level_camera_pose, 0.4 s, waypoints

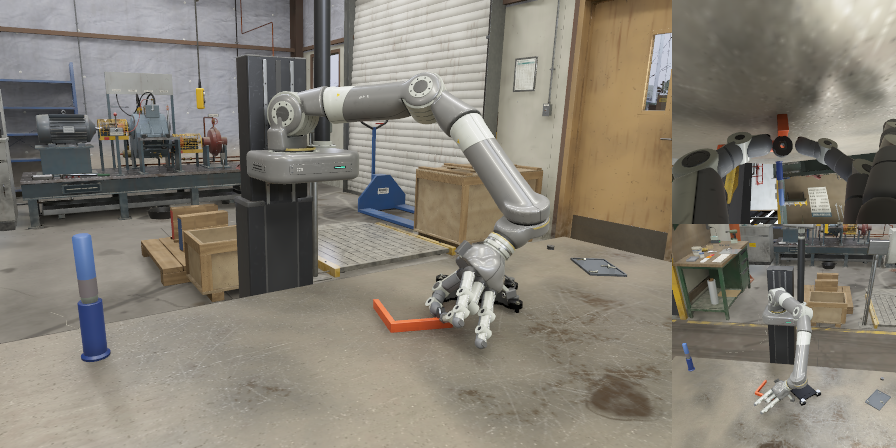R 208 402 923, -66 72 -22, 19 -12 -97, 27, tips 0 -26 158, 30 124 157, 0 24 160, -30 124 157. Base. Camera 426, 0 22 98, 100 0 0
R552600481434572478519488403027t500500500i500500500m500500500r500500500 B500500500

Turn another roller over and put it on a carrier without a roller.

R553601481468594489520495402027t500501500i500501500
